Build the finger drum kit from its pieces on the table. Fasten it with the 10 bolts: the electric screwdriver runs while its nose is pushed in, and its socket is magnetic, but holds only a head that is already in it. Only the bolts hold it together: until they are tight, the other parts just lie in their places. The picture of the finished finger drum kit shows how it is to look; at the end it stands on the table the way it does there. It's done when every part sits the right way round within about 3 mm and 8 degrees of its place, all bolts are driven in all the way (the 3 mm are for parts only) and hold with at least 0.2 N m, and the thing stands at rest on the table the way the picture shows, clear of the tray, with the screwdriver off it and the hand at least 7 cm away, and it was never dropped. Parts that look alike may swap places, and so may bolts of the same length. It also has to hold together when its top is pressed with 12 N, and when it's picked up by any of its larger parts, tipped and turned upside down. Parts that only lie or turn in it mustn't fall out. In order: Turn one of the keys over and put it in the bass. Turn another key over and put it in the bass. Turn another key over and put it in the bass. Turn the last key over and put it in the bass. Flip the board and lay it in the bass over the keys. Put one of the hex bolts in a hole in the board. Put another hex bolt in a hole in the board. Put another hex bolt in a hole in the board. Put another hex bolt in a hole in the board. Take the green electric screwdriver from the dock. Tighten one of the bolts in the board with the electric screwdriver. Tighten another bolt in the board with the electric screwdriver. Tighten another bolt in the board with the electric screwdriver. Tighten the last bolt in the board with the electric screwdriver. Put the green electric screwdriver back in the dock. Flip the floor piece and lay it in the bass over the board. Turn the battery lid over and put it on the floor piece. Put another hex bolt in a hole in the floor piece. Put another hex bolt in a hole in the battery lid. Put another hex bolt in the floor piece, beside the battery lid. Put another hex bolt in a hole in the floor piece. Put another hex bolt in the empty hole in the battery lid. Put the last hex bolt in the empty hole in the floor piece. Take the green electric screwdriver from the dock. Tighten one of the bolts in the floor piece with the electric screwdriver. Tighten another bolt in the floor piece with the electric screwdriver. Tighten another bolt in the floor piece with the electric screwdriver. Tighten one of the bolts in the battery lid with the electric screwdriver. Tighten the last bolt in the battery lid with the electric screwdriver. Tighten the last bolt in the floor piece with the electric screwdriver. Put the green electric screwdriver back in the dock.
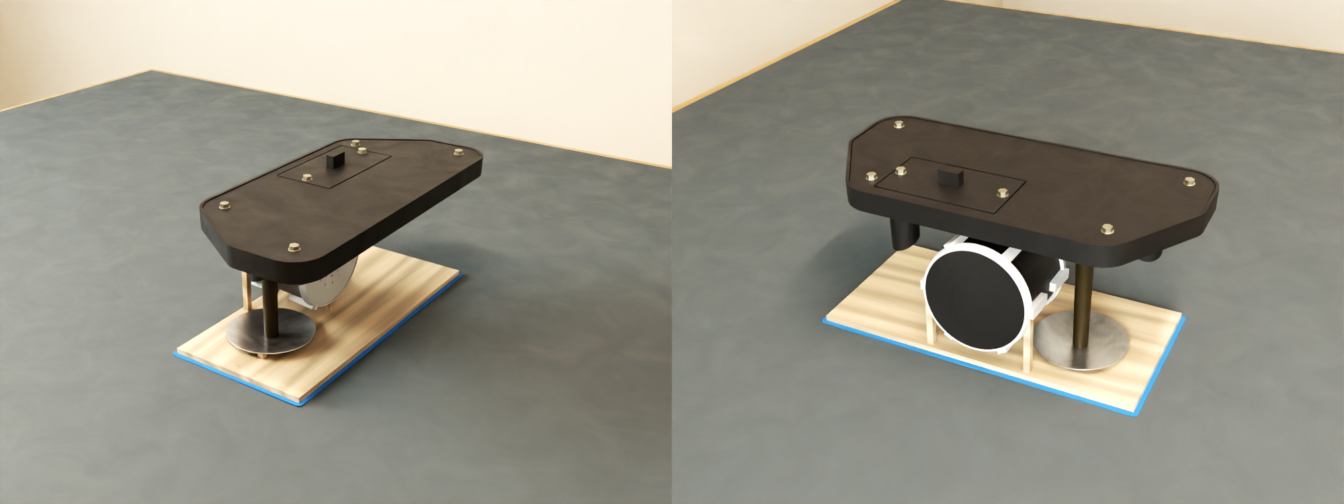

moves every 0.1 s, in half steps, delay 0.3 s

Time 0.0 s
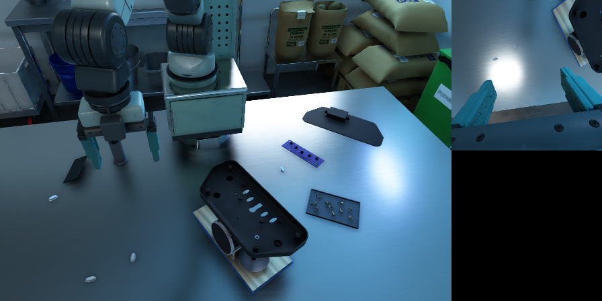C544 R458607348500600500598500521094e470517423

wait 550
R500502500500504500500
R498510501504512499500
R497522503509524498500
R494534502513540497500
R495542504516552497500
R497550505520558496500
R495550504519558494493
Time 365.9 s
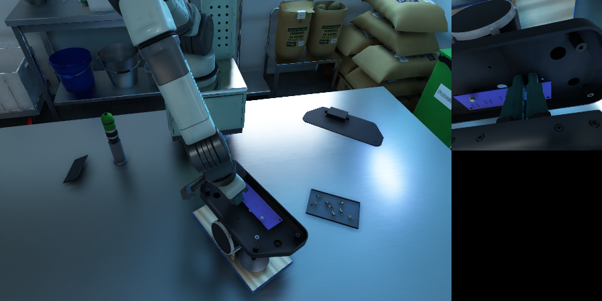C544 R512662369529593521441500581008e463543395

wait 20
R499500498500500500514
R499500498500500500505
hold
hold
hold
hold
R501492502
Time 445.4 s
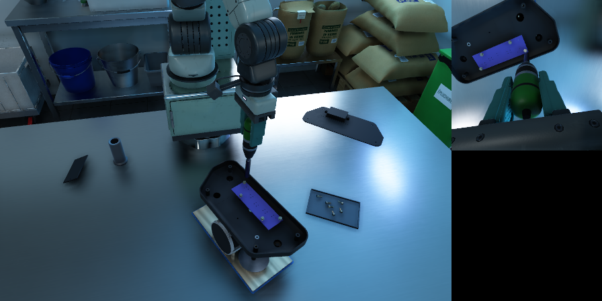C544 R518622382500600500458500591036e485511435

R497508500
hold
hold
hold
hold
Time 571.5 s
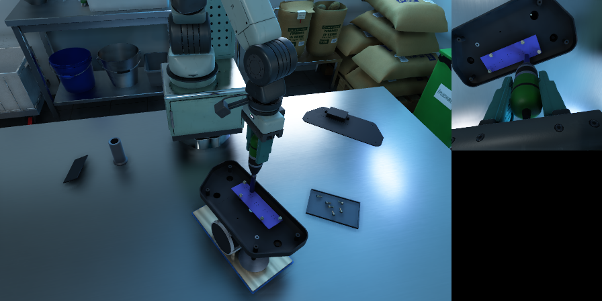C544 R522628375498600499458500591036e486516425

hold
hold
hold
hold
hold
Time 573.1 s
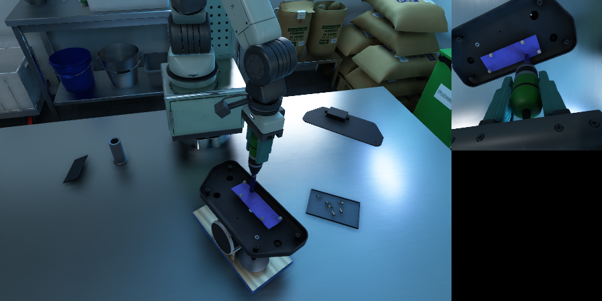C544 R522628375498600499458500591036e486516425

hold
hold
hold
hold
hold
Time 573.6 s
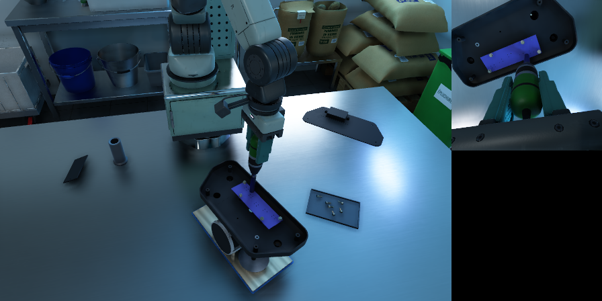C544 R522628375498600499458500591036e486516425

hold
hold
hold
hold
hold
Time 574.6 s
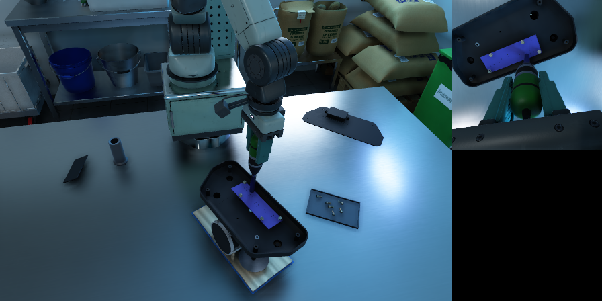C544 R522628375498600499458500591036e486516425

R496474511
R488460529500502500500
R484464540
R487484532500502500500
R493498516
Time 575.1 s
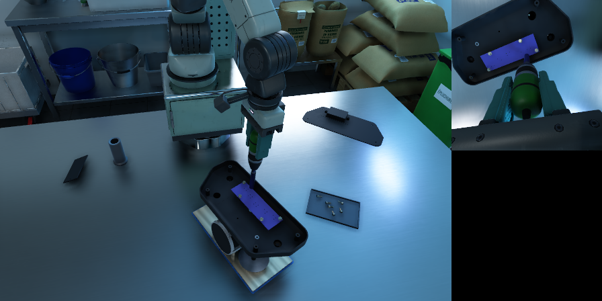C544 R521624377498600499458500591036e486515427

R498502507
hold
R500498500
hold
hold
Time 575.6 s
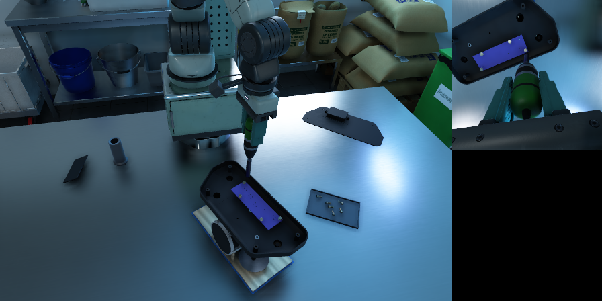C544 R519622383498600499459500591036e484511435

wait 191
R499500498
R492508494
R484516487
R481518484
R484514487
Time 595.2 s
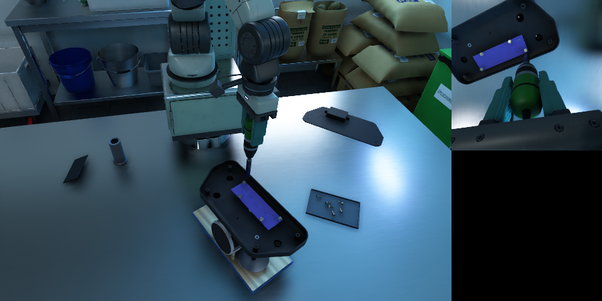C544 R519622382498600499459500591036e484511435

R489512493
R497510500
R503504503
R505498506
R503496503
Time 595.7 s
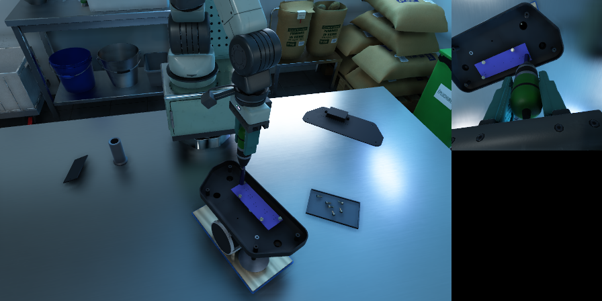C544 R515626379498600499459500591036e483513431

hold
R499498498
hold
hold
hold
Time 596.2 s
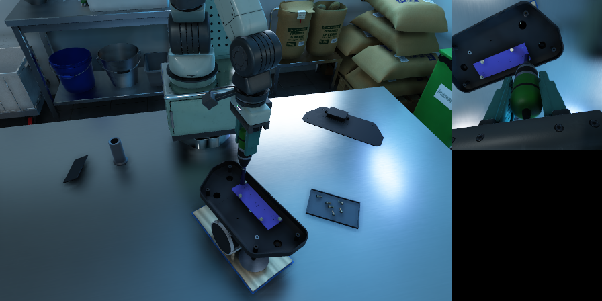C544 R516627380498600499459500591036e484513431

hold
hold
R500492500
R501484502
R508474506
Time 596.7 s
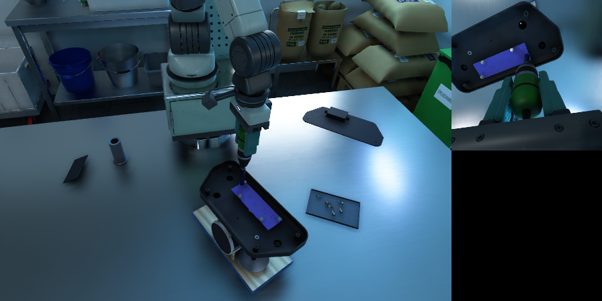C544 R515627380498600499459500591036e483513430

R518466511500498500500
R518474511500496500500
R511492509
R504504505
hold
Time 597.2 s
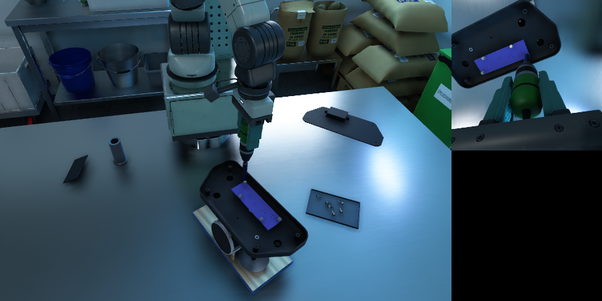C544 R517622381498600499459500591036e483511434

hold
hold
hold
hold
hold
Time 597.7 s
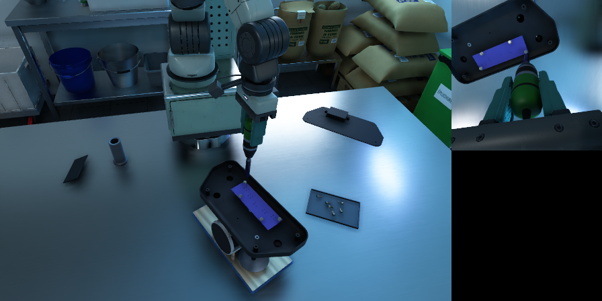C544 R519622382498600499458500591036e484511435

hold
hold
hold
hold
hold
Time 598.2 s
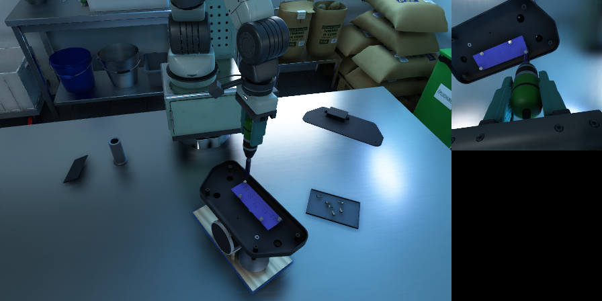C544 R519622382498600499458500591036e484511435

hold
hold
hold
hold
hold
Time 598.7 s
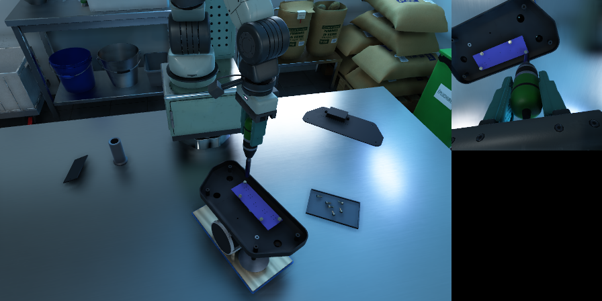C544 R519622382498600499458500591036e484511435

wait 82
R500500500
R499506498
R497512497
R496516495
R495516497
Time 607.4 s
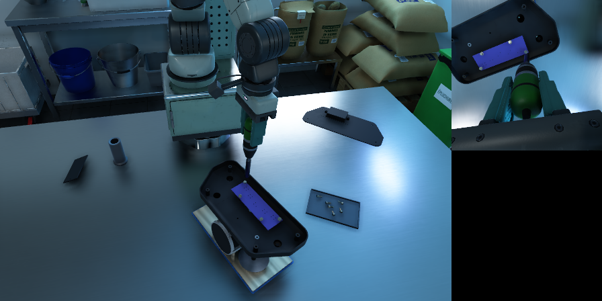C544 R519622382498600499458500591036e484511435

R496510498
hold
hold
hold
hold
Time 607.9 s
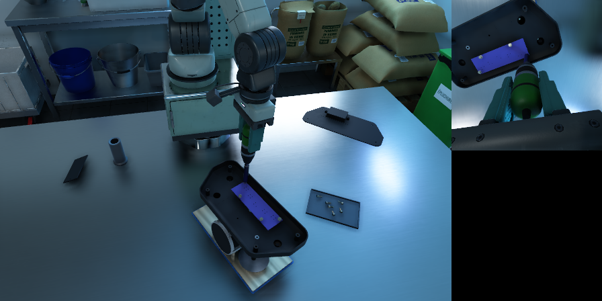C544 R518626382498600499458500591036e484512432

hold
hold
R500500500
R500502500
R500502500
R500502500
R500498500
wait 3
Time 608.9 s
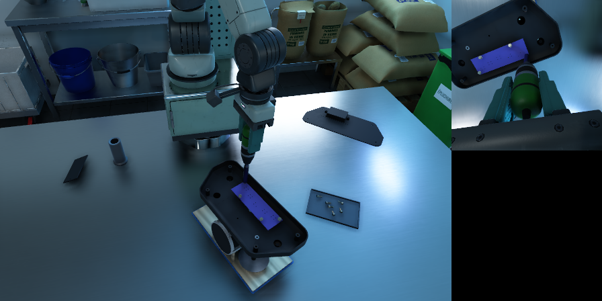C544 R518626381498600499458500591036e484513431

hold
hold
hold
hold
hold
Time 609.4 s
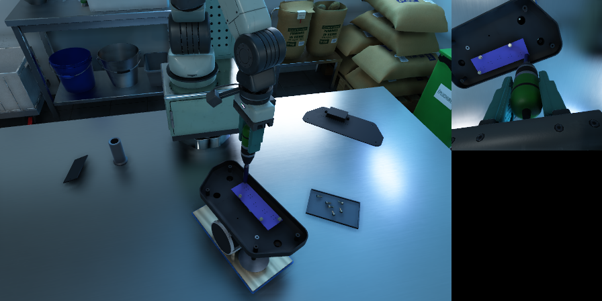C544 R518626381498600499458500591036e484513431

hold
hold
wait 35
R500500500
R498500501
hold
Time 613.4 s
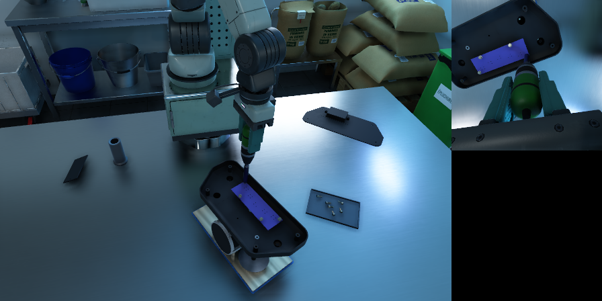C544 R518626381498600499458500591036e484513431

hold
hold
hold
hold
hold
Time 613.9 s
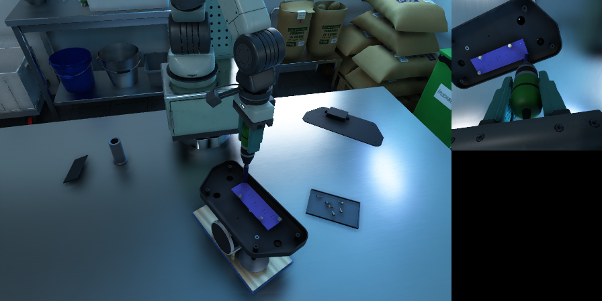C544 R517627382498600499458500591036e484512431

hold
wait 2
R498502501
R498506501
R500510500
R500512500
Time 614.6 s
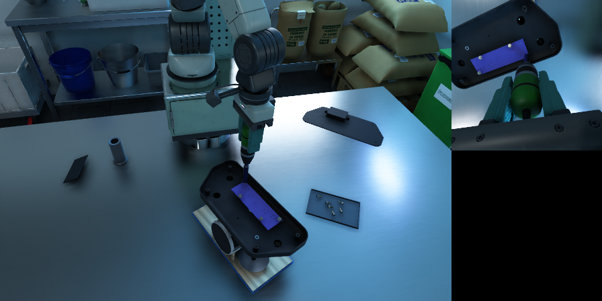C544 R517627382498600499458500591036e484513431

hold
R498508501
R498508501
R498510501
hold
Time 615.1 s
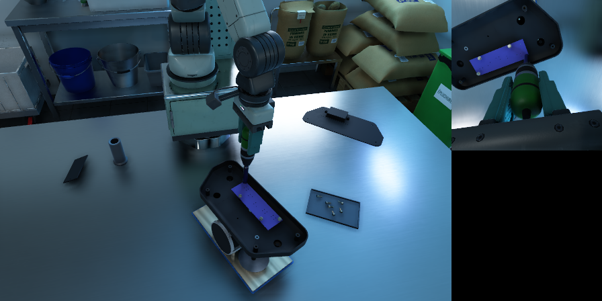C544 R517628382498600499458500591036e484513430

hold
R500510500
hold
R498510501
R498510501
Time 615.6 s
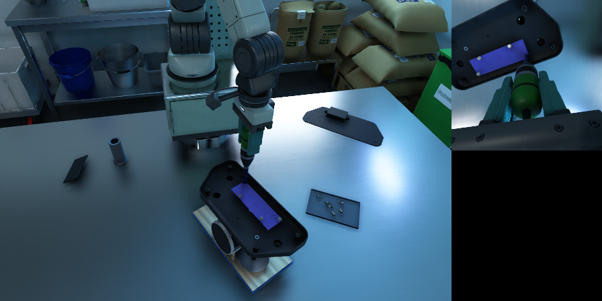C544 R517628382499600499458500591036e484513430

hold
hold
R498510501
hold
R498510501
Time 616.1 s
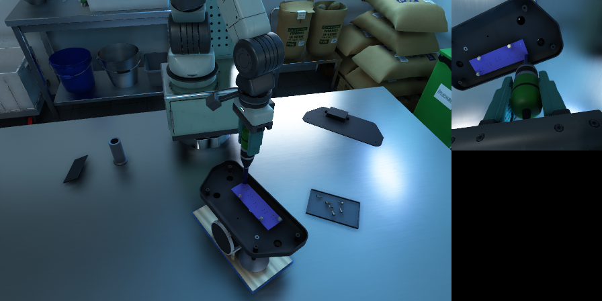C544 R517629382498600499458500591036e484513430

hold
R498510501
hold
R498510501
hold
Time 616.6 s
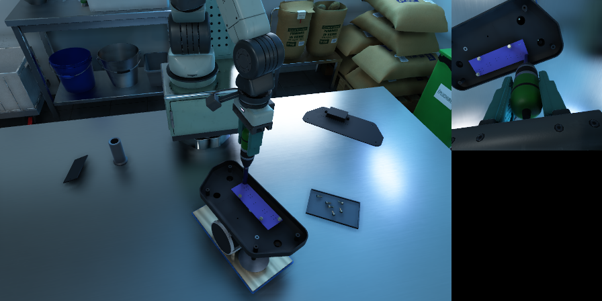C544 R517629382498600499458500591036e484513430

hold
hold
hold
hold
R500508500
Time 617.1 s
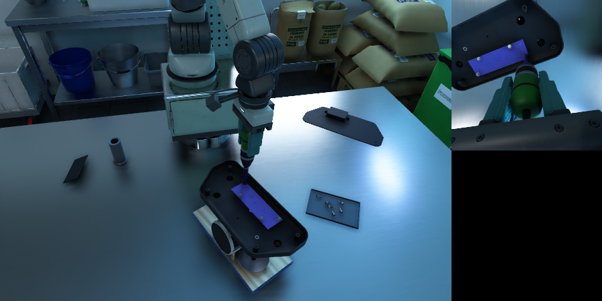C544 R517629382499600499458500591036e484513430

hold
hold
hold
hold
hold
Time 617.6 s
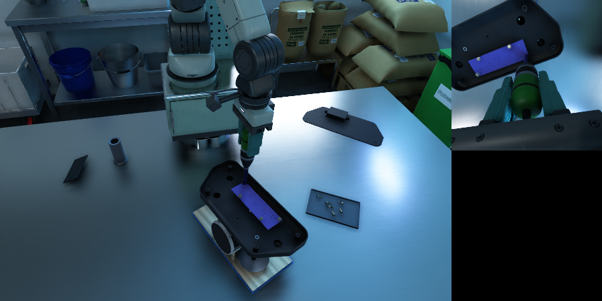C544 R517629382498600499458500591036e485513430

hold
hold
hold
hold
hold
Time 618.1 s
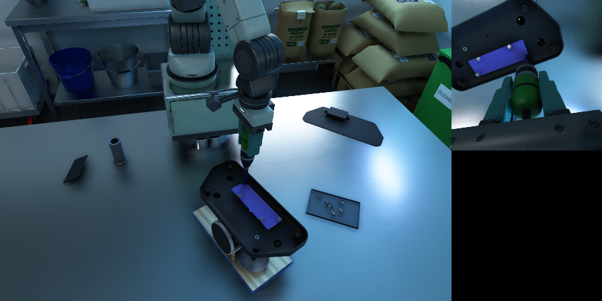C544 R517629382498600499458500591036e485513429

hold
hold
hold
hold
hold
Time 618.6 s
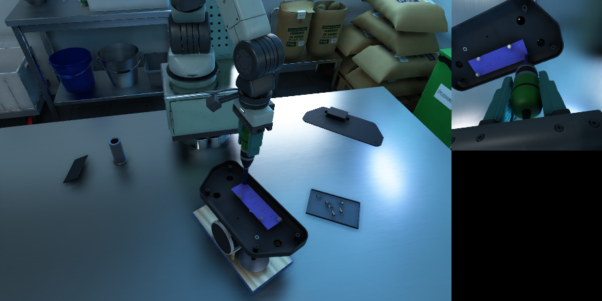C544 R517629382498600499458500591036e485513429

hold
hold
hold
hold
hold
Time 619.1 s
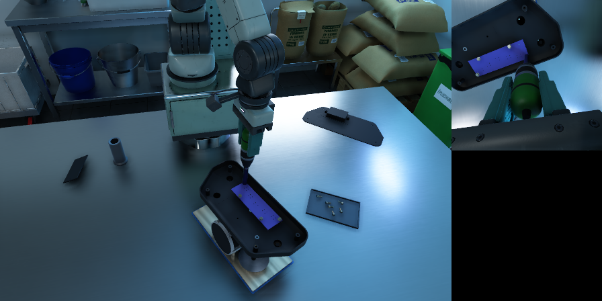C544 R517629382498600499458500591036e485513429

hold
hold
hold
hold
hold
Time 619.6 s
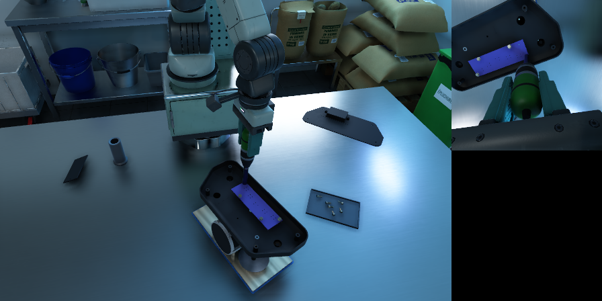C544 R517629382498600499458500591036e485513429

hold
hold
hold
hold
hold
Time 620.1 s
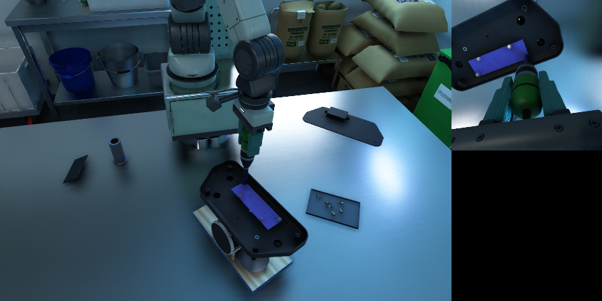C544 R517629382498600499458500591036e485513429

hold
hold
hold
hold
hold
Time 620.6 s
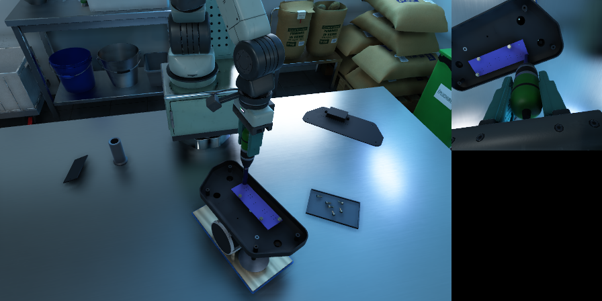C544 R517629382498600499458500591036e485513429

hold
hold
hold
R498510501
hold
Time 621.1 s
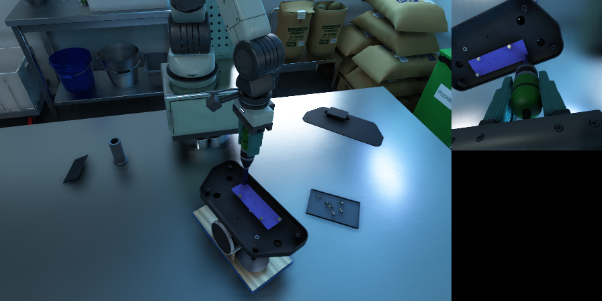C544 R517629382498600499458500591036e485513429

hold
R498510501
R497510503
hold
hold
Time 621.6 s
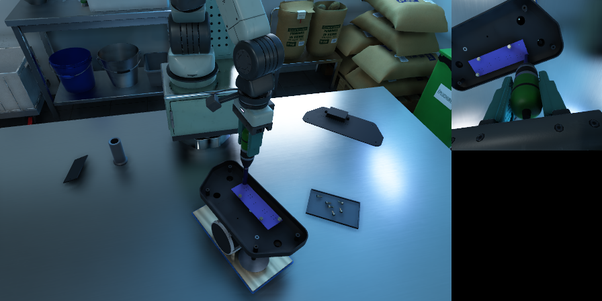C544 R517629382498600499458500591036e485513430

hold
hold
hold
hold
hold
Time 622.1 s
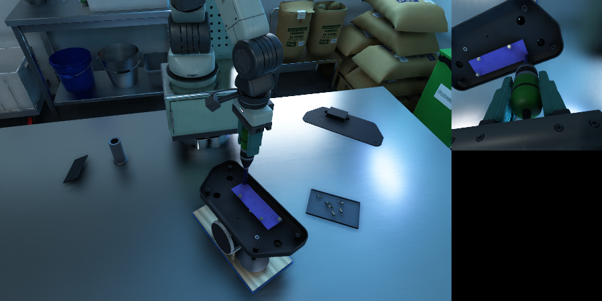C544 R517629382499600499458501591036e484513430

hold
hold
hold
hold
hold
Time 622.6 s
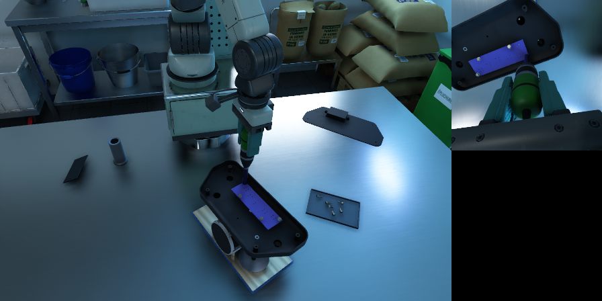C544 R517629382499600499458501591036e484513430

hold
hold
hold
hold
hold
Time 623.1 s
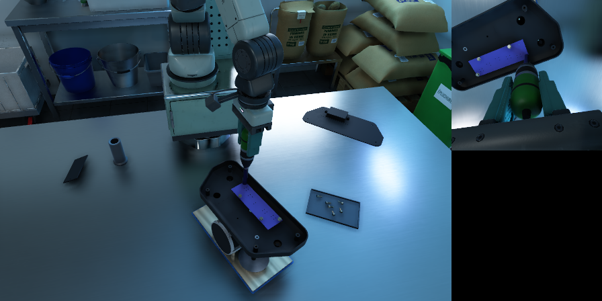C544 R517629382499600499458501591036e484513430

hold
hold
hold
hold
hold
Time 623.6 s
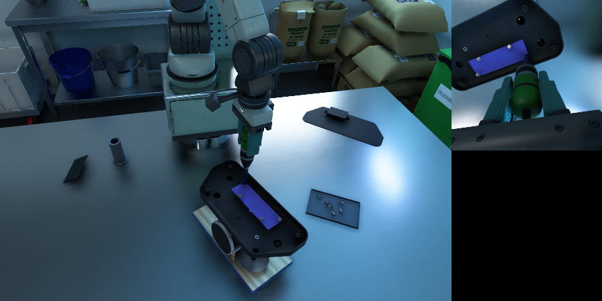C544 R517629382499600499458501591036e484513430

hold
hold
hold
hold
hold
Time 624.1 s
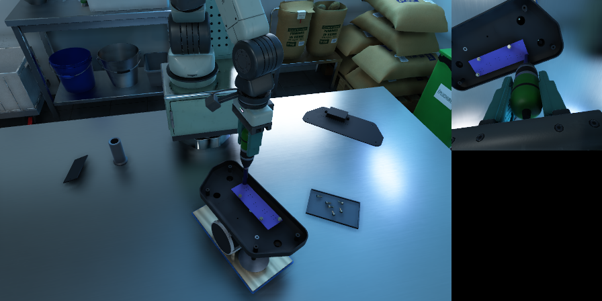C544 R517629382499600499458501591036e484513430

hold
hold
hold
hold
hold
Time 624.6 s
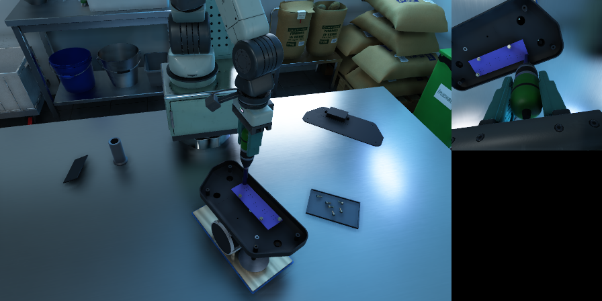C544 R517629382499600499458501591036e484513430

hold
hold
R498504501
R498488501
R502468496
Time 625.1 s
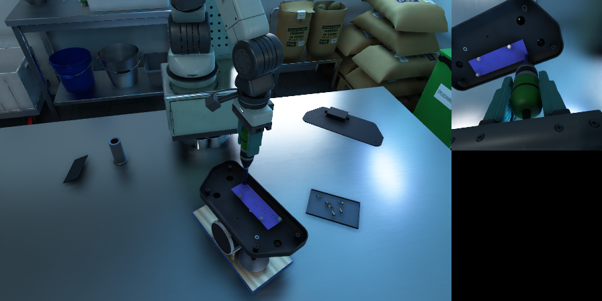C544 R517629382499600499458501591036e484513430

R516452479501498502500
R532444457
R545456441500498500500
R552474432500496500500
R557490428
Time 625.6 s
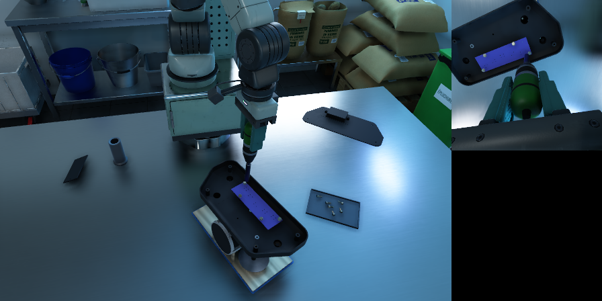C544 R519622379498600499457500590036e484512432

R555502429500496500500
R551510436
R543514448499498498500
R527516470
R514516486
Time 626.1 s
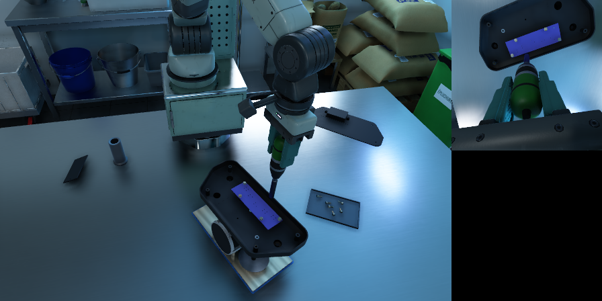C544 R534618360498600500454499589036e489520419

hold
R502500499
hold
hold
hold
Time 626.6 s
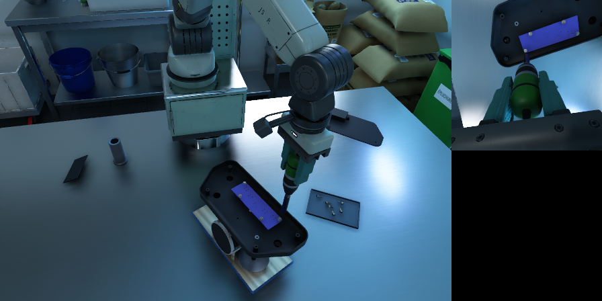C544 R539621354498600499454500589036e494526411

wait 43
R499500498
R492508494
R485516489
R483518486
R484516487498500501500
R491512492
R497508497
R501504502
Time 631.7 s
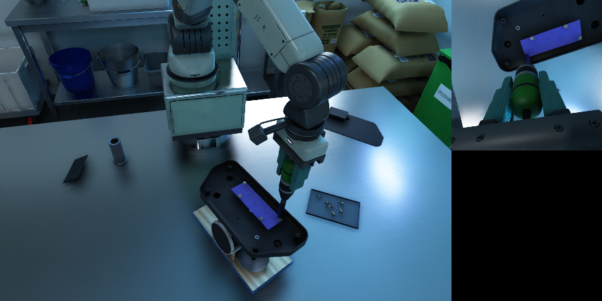C544 R536625352498600500454500589036e493528409

R503502503
R505498503
hold
hold
R498498501
